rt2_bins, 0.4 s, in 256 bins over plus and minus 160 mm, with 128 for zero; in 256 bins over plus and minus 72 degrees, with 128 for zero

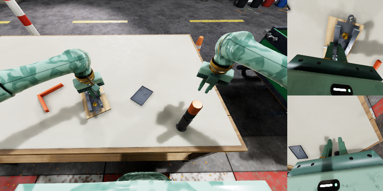R 492 -276 120, 0 0 -100, -49 -87 0, 20. L 507 231 61, 0 1 -100, -46 89 1, 13. Base. Camera 172 -1 524, 58 -1 -81, -1 -100 0

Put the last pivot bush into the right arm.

0 128 128 128 128 128 128 209 128 128 128 128 128 128 189 128 128 128
